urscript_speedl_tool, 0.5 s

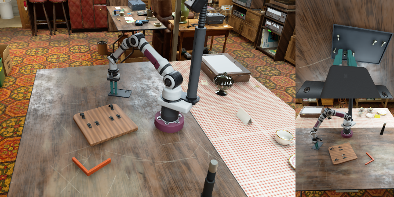R -201 917 1558, 0 100 0, 99 0 -13, 12. Camera 932, 2 52 85, 100 -3 0

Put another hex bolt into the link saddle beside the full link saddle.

speedl(in_tool([0.000, -0.001, 0.000, 0.00, 0.00, 0.00]), a=5)
rq_move(254)
